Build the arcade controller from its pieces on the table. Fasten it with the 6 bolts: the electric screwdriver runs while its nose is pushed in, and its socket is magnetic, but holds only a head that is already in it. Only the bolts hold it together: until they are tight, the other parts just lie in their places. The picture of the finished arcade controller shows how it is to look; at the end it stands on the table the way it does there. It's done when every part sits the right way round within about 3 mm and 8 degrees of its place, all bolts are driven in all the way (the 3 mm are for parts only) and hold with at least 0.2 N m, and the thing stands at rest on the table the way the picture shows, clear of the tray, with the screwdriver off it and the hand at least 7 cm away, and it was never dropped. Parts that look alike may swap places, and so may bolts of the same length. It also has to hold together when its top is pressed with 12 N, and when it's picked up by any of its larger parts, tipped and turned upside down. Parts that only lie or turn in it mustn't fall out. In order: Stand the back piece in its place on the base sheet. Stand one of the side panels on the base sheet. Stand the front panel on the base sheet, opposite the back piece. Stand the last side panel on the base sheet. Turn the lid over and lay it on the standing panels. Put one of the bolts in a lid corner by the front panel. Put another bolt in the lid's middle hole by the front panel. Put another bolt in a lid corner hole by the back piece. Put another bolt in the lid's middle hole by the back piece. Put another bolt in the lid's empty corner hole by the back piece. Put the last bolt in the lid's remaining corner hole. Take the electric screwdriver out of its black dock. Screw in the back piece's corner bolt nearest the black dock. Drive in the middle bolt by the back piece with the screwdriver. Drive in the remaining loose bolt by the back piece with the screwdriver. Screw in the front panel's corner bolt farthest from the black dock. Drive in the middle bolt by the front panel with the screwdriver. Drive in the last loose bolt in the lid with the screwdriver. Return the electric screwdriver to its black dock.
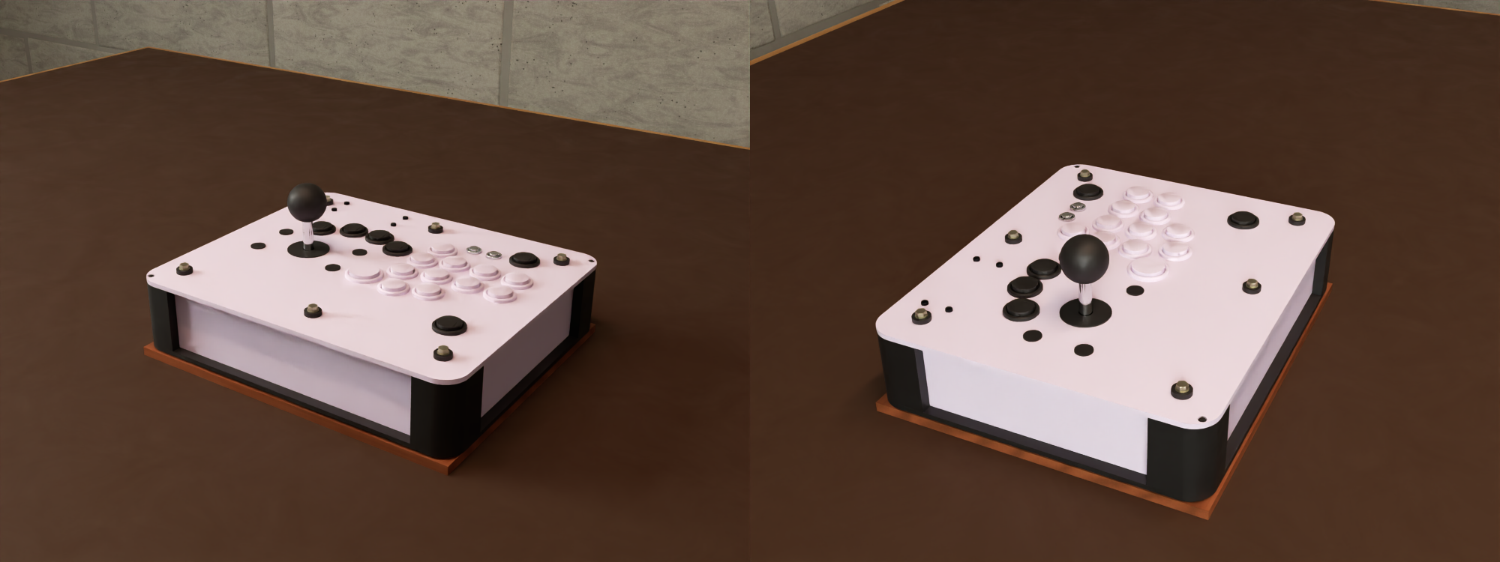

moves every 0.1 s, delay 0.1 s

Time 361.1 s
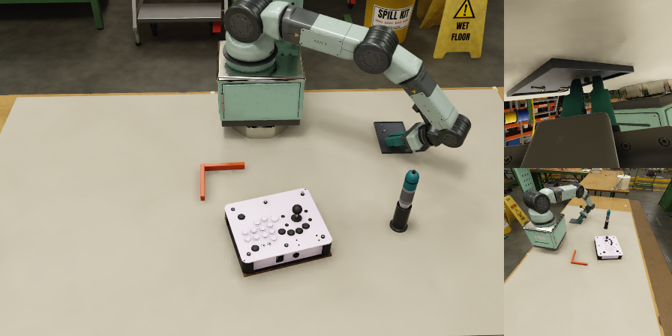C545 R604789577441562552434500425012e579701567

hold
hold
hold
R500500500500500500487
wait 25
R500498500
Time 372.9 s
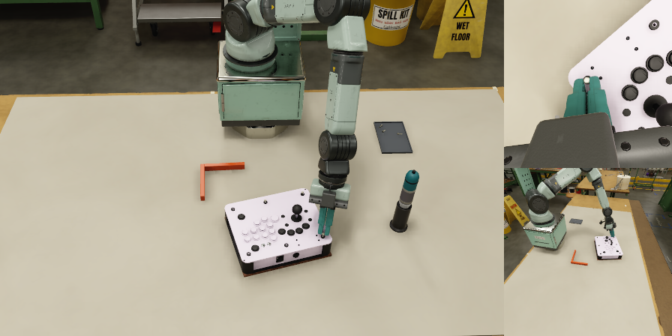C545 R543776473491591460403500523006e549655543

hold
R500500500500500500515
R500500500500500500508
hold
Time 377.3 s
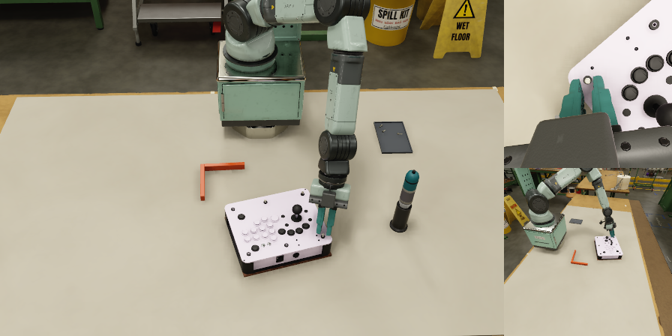C545 R543776473491591460403500523014e549655543

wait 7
R500497499
R500495500
R502492503500499501500
R505490508501497502505
R510490517503493504500
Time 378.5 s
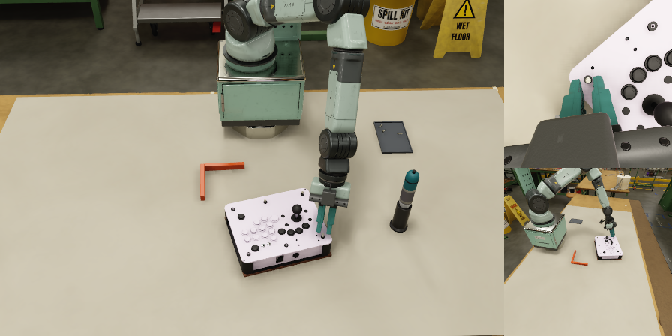C545 R544774474491591460403500522014e549654544

R516493526504489507503
R522498536506484509500
R526502542507481511500
R527503548507479512500
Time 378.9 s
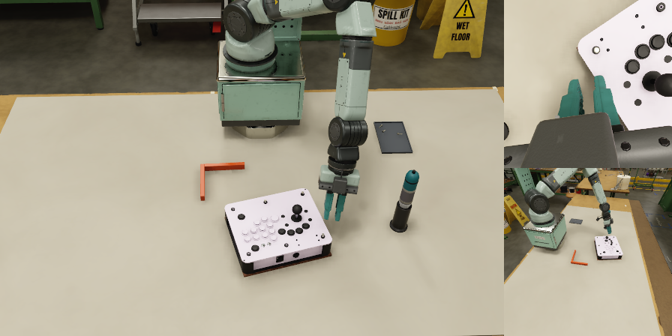C545 R550772483488592463401491507017e554651552

R526503548507479513500
R526503549508478513500
R527504551509477514504
R526504551509476515500
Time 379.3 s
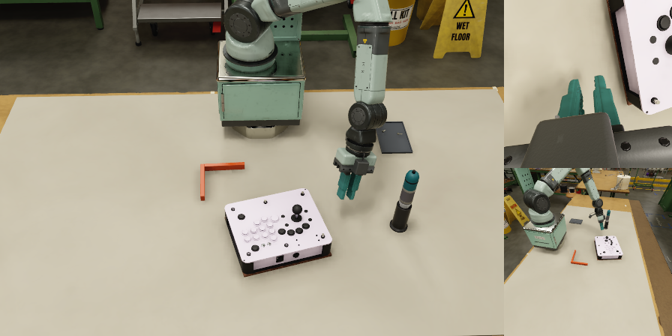C545 R561773503482593468407474476017e564650567

R524504550508475515500
R522504549508474515500
R521504550509474516500
R521504550509473517500
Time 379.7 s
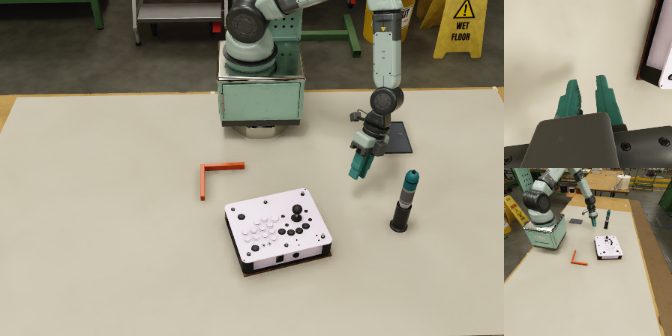C545 R572774527472592471433460438021e573652586

R520504549509473518503
R522503551509472518500
R521502549509472518500
R522503551509471519500
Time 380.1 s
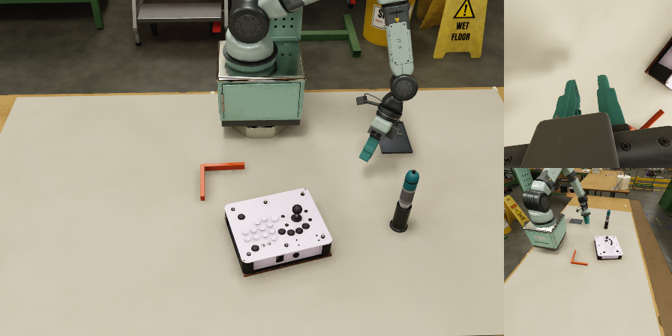C545 R580776545462587470468457416024e576654596

R520504550509471520500
R519505549508472521500
R519505548508473521505
R519505548508473521500e508526529
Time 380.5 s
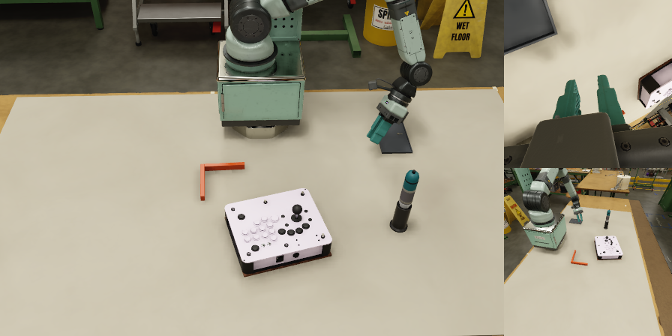C545 R588777565452579462516466407024e579660608

R519505547507474521500
R519506547506476520497
R517506541505480518500
R514506533504484514500
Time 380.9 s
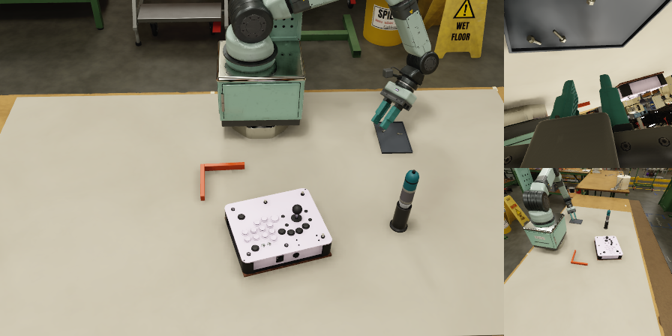C545 R596779585446568451557486419029e582671619

R510506522503489510500
R506506513502494505500
R502505506
R500503501500499500500
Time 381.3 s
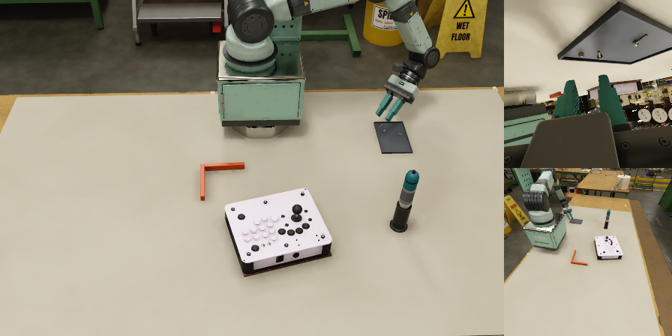C545 R601782596445562444571500430026e583681625

hold
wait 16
R500500500500500500497
R500501500
R500503500500500500494
